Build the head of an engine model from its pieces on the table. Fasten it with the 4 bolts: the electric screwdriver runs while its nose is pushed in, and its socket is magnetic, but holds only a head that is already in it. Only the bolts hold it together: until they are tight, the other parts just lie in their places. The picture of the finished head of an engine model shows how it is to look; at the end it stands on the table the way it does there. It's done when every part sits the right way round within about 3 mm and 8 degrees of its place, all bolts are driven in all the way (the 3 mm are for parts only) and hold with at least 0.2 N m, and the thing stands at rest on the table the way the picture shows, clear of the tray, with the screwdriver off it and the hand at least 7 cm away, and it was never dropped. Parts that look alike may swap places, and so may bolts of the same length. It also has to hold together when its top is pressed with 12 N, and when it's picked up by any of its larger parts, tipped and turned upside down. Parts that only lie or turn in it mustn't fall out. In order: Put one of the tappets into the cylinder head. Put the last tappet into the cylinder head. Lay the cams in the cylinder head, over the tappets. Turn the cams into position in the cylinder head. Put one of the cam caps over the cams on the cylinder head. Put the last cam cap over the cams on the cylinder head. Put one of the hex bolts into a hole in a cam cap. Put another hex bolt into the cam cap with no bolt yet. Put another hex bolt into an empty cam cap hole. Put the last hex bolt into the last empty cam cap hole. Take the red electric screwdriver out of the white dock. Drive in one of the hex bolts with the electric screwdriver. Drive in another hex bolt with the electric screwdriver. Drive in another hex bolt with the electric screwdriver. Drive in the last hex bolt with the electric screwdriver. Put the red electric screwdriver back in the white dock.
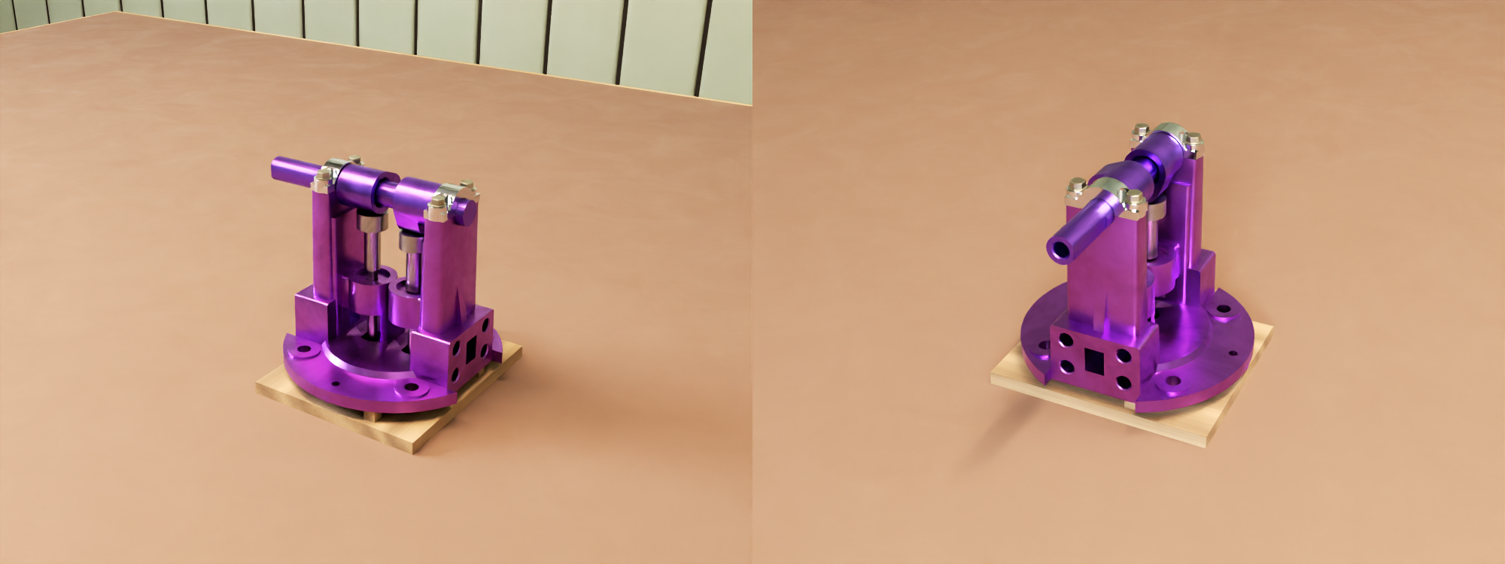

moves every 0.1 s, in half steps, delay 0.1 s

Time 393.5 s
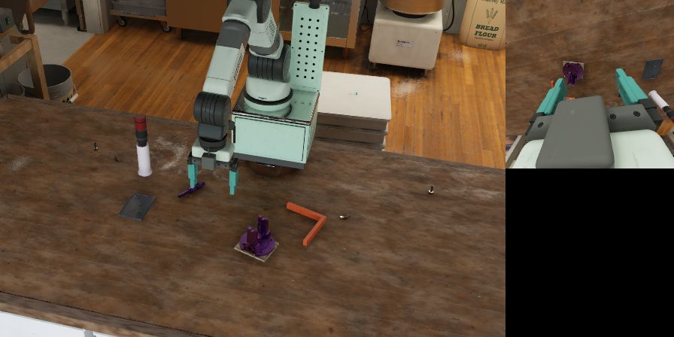C536 R484741555500600499403500523094e503643624

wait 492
R493498509500504502500
R483496520499510504500
R471488536501518508500
R459478553500528514500
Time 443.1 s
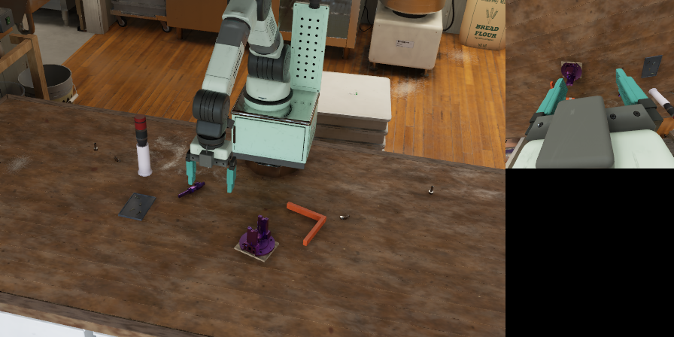C536 R480739559496600500405497530094e504641627

R446472569500534518500
R433466582499540520500
R430466585499542520500
R434466584499542520496
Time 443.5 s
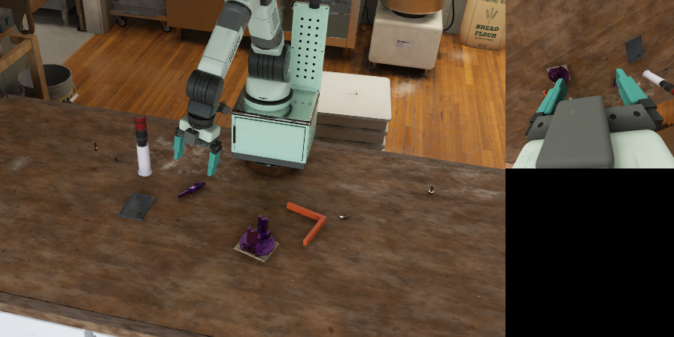C536 R467733576483599501418485555094e508633638

R434470584501544520500
R433474582501544520490
R431480581501544522500
R426486585501544522487
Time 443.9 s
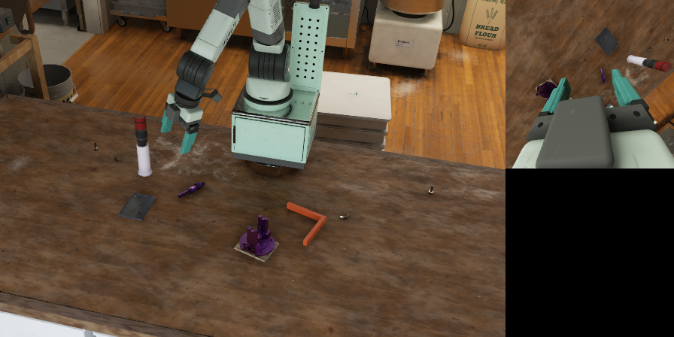C536 R452727594470595509444474579081e510629645

R424490585501544522500
R422492586501546522483
R426496583501544522500
R424500587501544522480
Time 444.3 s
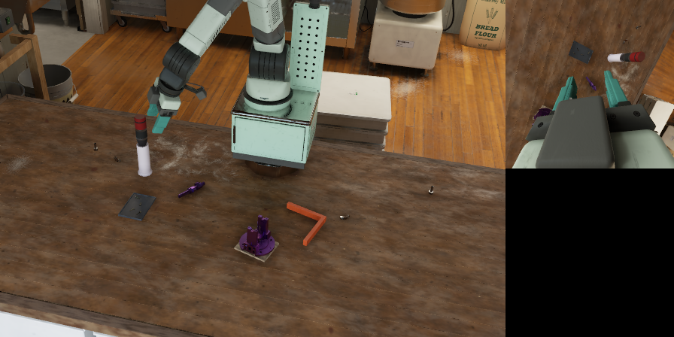C536 R436725611460589521477468592051e509629646

R423502591499544522500
R428500589499544522489
R430502587501544522500
R432502584501544522496
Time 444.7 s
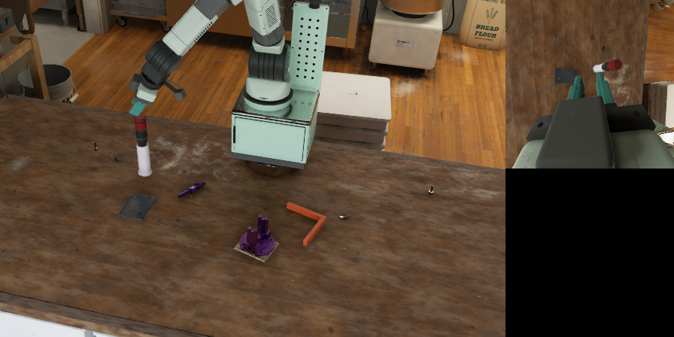C536 R420726631456583535513468594026e505631642

R434512584499542520500
R436526584499542520500
R439538579501540520500
R444548571502538518500
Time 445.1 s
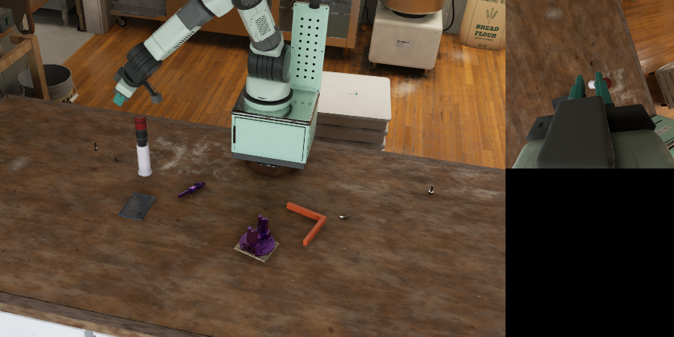C536 R406731648457576549546472584022e496639633

R449560566500534516500
R449572562500530516503
R452582560500528516500
R456584555500526514500
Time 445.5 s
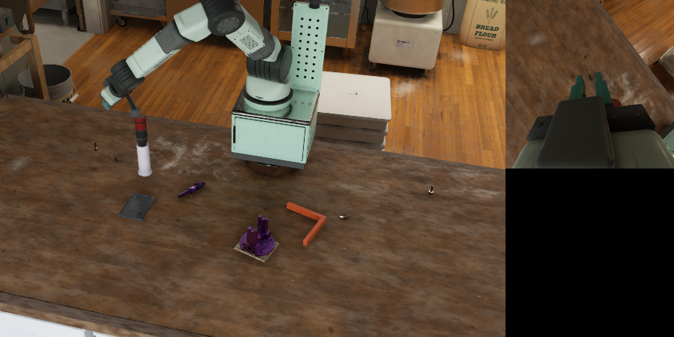C536 R395745662461571558568479571025e482654623

R461584551498526512495
R462584545498526512500
R464586544500526514500
R463592548500526514505
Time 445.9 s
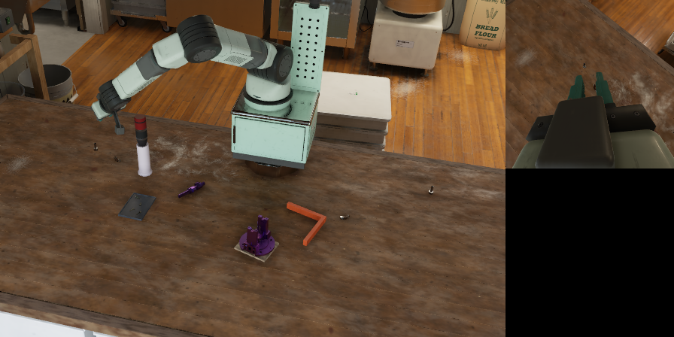C536 R386764672467568565582486556020e468673618

R461590549500526514514
R457584551498524512500e434590523
R455582550498524512500
R455580548500524512500
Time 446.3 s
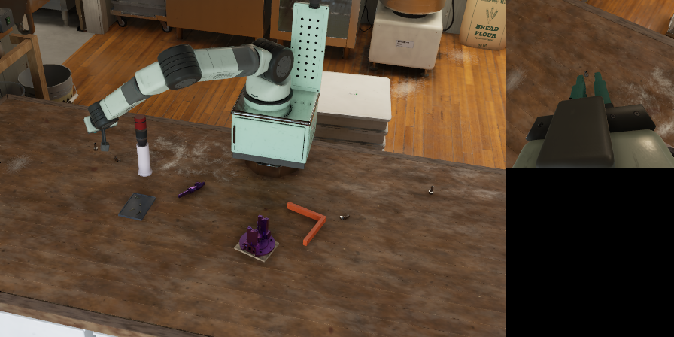C536 R377782683474566571592495539033e454693622

R465572534501518510487
R476562525499512508500
R486550512499506504500
R493542505
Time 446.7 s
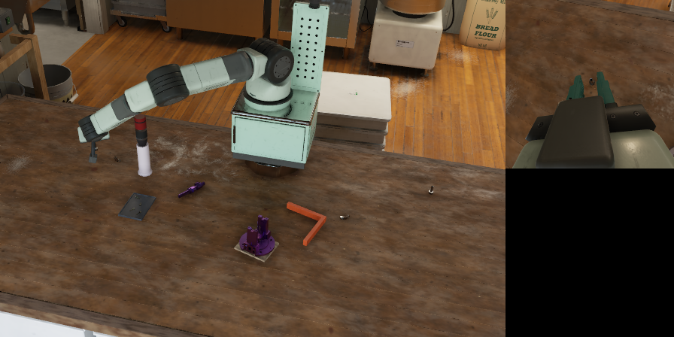C536 R372796689478564573596500529020e447709627

R498528502
R498512500
hold
R500500500
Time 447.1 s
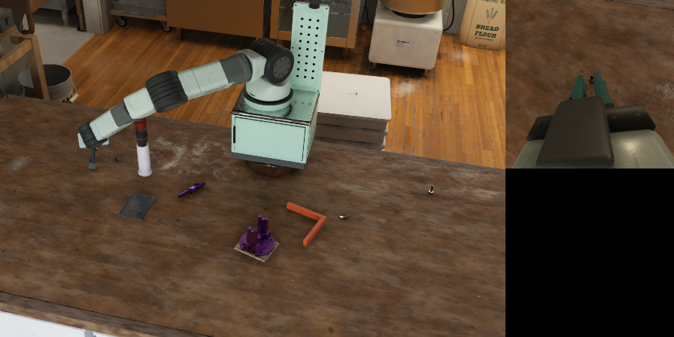C536 R371799689478564574596500529020e446712628

hold
R500500500
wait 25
R500502500
R502508500
R502514502
R502520502
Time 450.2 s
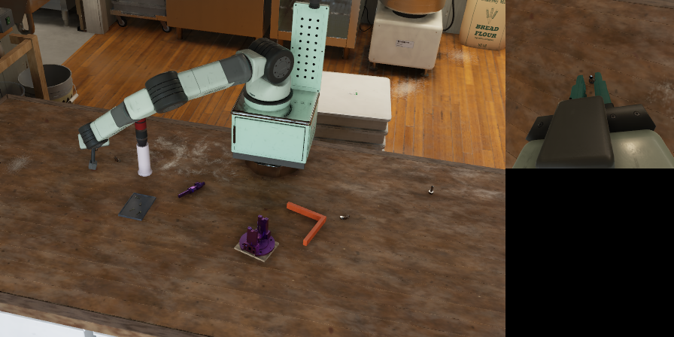C536 R372801689478564574596499529020e446713628

R502520500
R502514500
R500508500
hold
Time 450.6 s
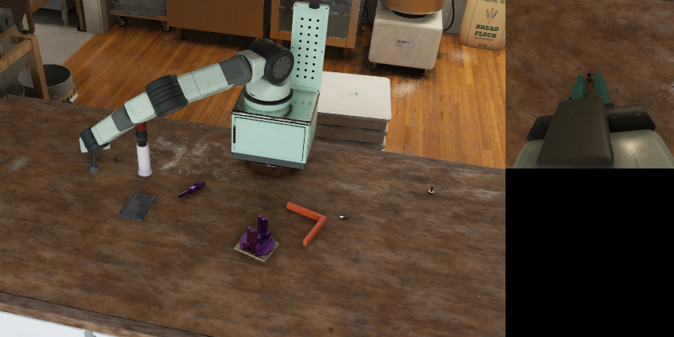C536 R372804689478564574596499529020e446716628

hold
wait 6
R500500500500500500480
hold
hold
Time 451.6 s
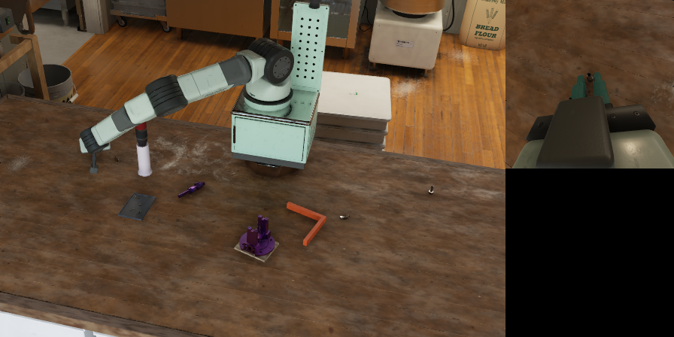C536 R372804689478564573596500529011e446716628

hold
hold
hold
hold
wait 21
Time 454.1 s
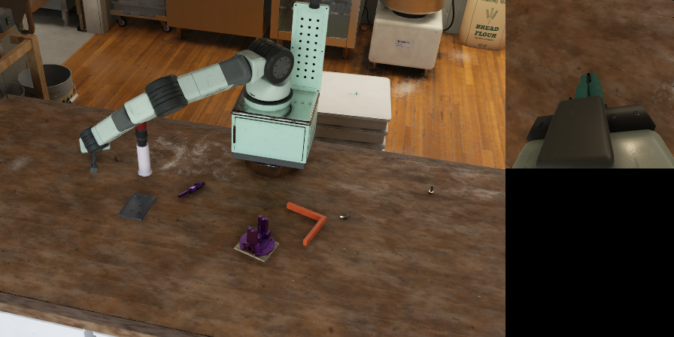C536 R372804689478564573596499529007e446716628

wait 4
R500500500498500500500
R500500500492502501500
R500498502484504500500
R500494502472506498500
R498490502462508499500
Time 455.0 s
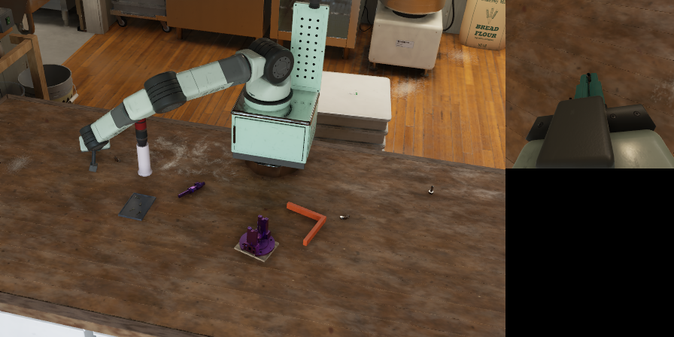C536 R372804690479570568596502527007e443709632

R498488500450512499500
R500490498444512499500
R500490498440512498500
R500492500440512498500
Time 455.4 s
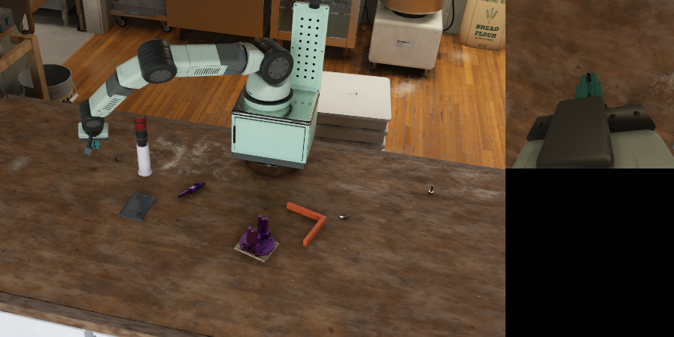C536 R372802690485590540598509517007e436690654

R498494500440514498500
R498496500438514498500
R500498502436514497500
R500500502437512500500
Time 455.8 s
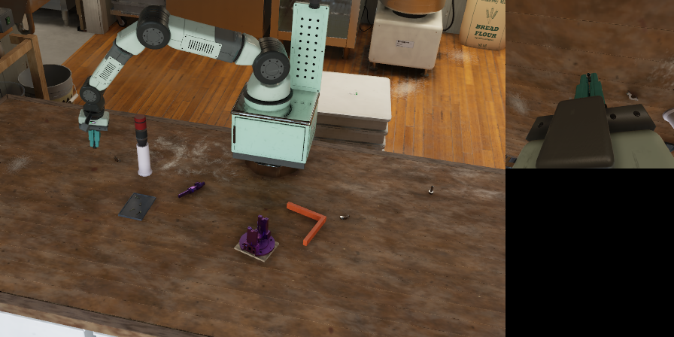C536 R371801690488599499599512502007e434683686

R500506502439512500500
R500508502438514498500
R500510500440512498500
R500510502446512499500
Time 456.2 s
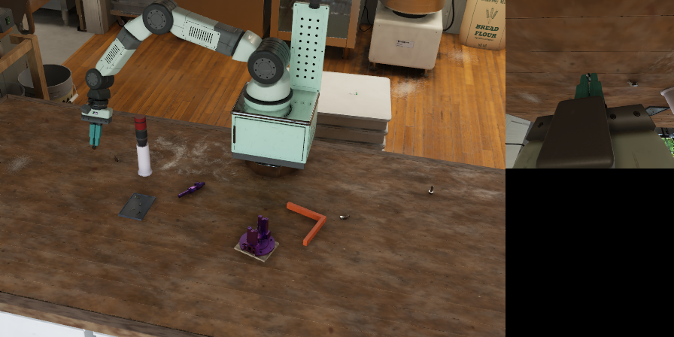C536 R371802690487590458599508488007e437693714

R502512502454510500500
R502512502460508499500
R502510502468506500500
R502506500480504499500
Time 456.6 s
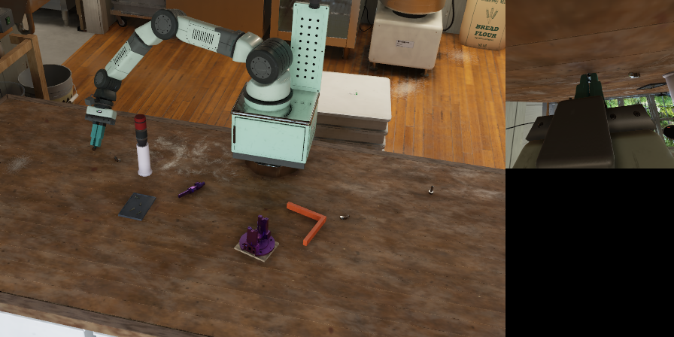C536 R371804691484572433598502480007e440707726

R502502500488504500500
R502502500492502499500
hold
hold
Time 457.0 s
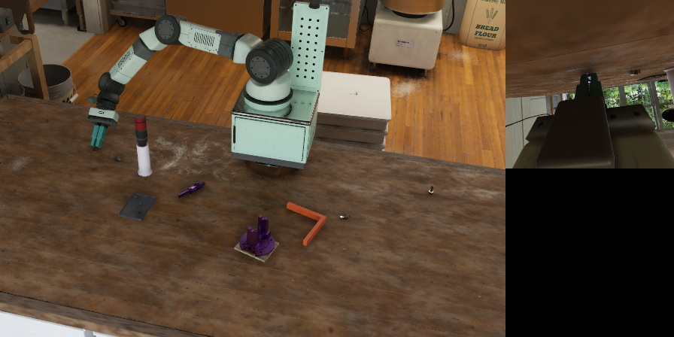C536 R372805691483566427597500478007e441710728

hold
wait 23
R500502500
R500504500
hold
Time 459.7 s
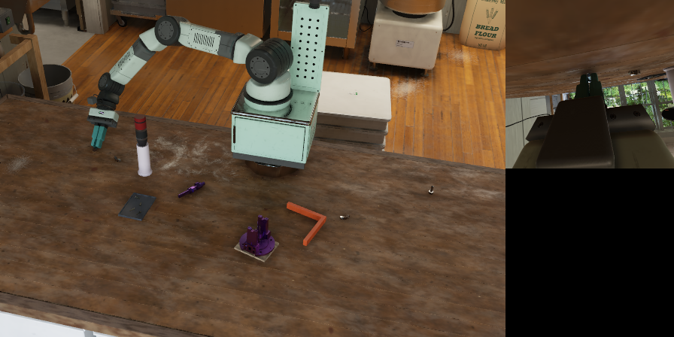C536 R372805691483566427597500478007e441710728

hold
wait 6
R500502500500500500514
R500502500500500500513
hold
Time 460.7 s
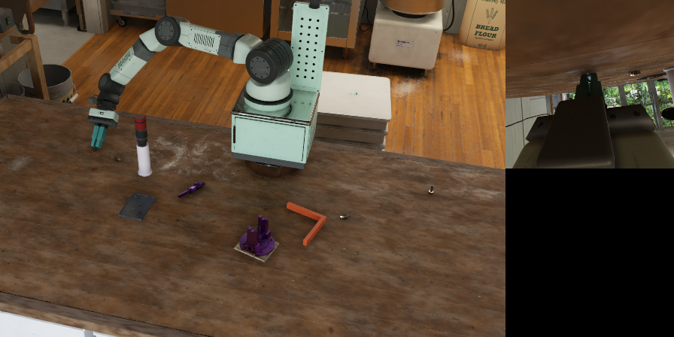C536 R372805691483566427597500478016e441711728

hold
hold
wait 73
R500496498502500500500
R500486500504500497500
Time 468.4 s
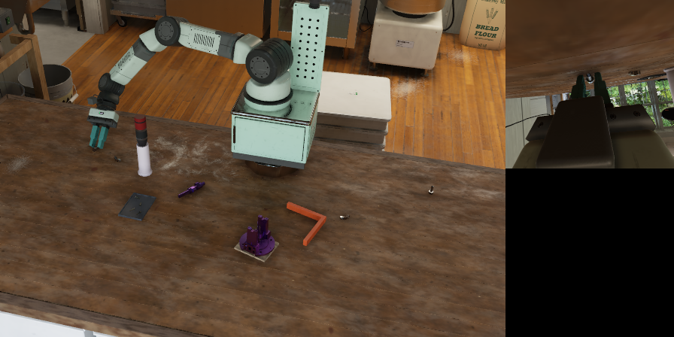C536 R372805691483567427597500478020e441710728

R500478502511498491500
R500478500524494483500
R501482496535490476500
R499486494544488470500
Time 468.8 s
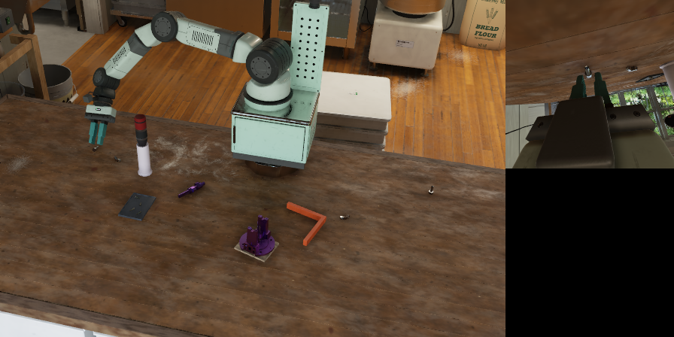C536 R372801691494579439598493481020e437701718

R499488496551490468505
R499488496556490473500
R498488500558492477504
R498488498561492480500
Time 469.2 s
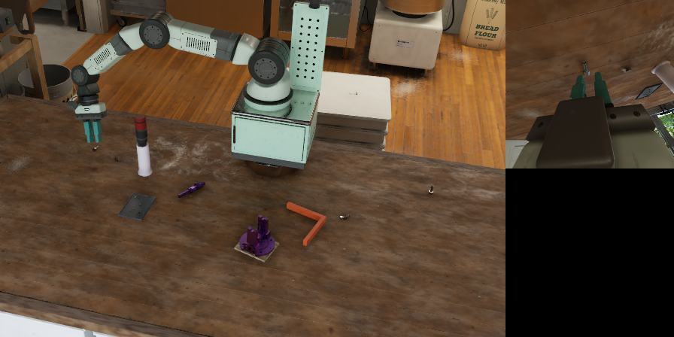C536 R372798690514595473596481482025e431698696

R498488498563494484500
R498488498562494488500
R498488498562494492500
R501490496563494496500
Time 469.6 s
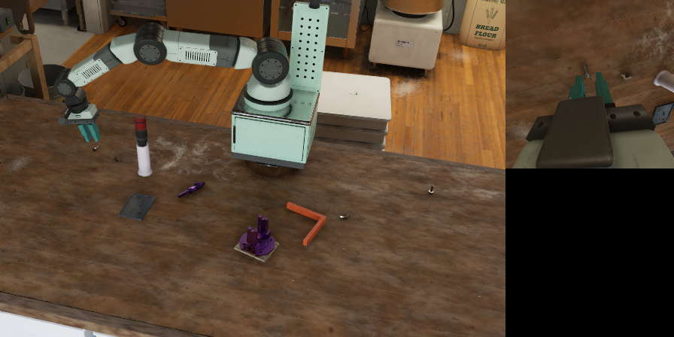C536 R371795690523596517596481477024e430701674

R501490496563494500505
R498490498558494504500
R498496498554494505500
R500508498546496506497
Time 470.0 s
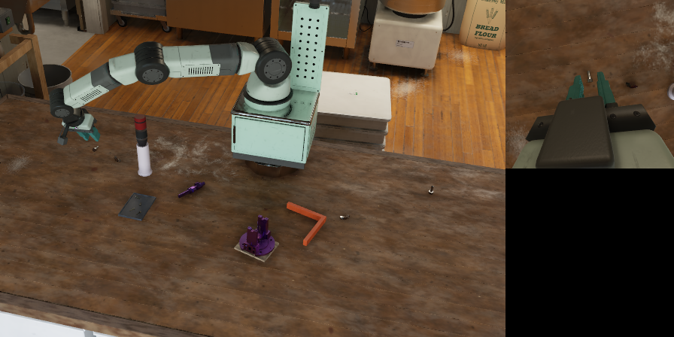C536 R371793689520581556597493476029e432709657

R500520498534496505500
R500528500518498502500
R500530500508500501500
R500520502502500500500
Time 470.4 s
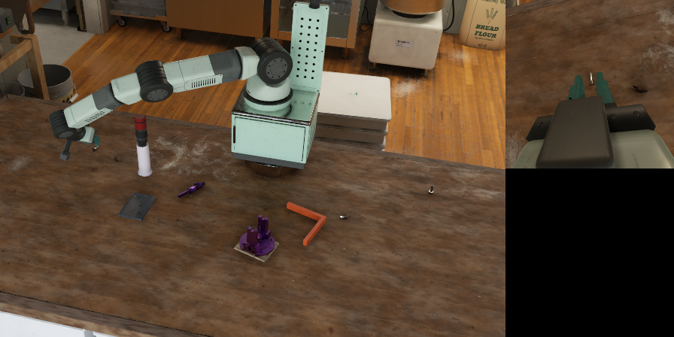C536 R371798689517571568597500476026e434720653

R500510500
hold
hold
hold
hold
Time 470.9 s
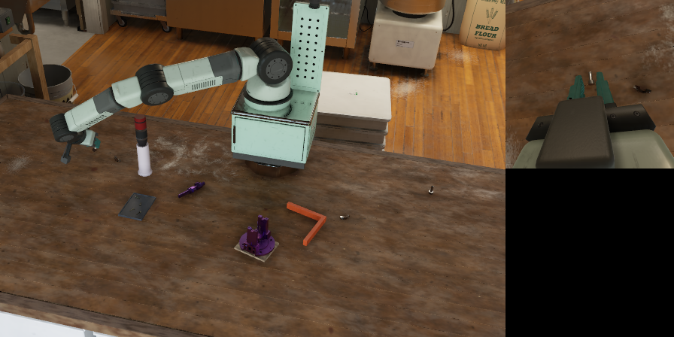C536 R371800689517571568597500477026e434721653

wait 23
R500506502
R499516504
R501522506
R501524506
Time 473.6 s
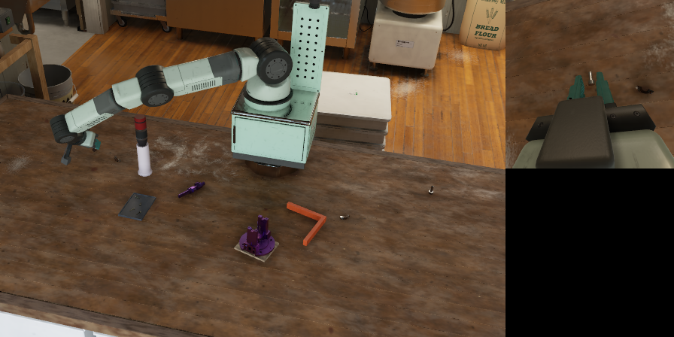C536 R371802689517571568597500476026e434723654

R499518504
R500512502
hold
hold
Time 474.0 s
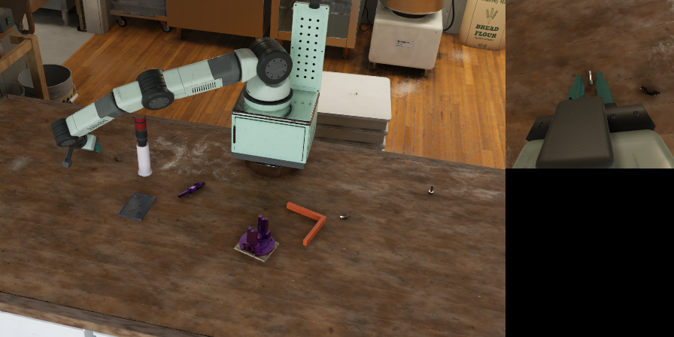C536 R371805690517571568597500477026e434726655

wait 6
R500500500500500500474
hold
hold
hold
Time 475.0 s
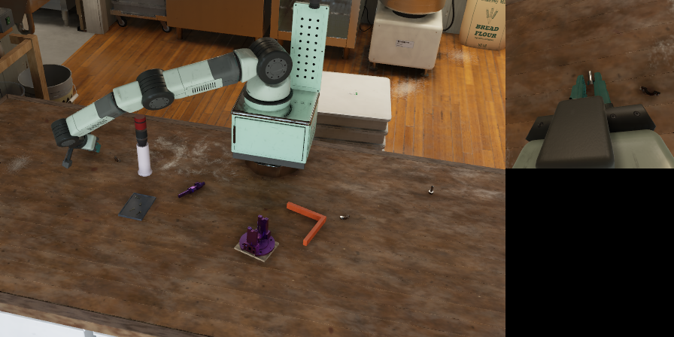C536 R371805690517571568597500477014e434726655

hold
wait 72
R500490500
R500476498
R501456494500498498500
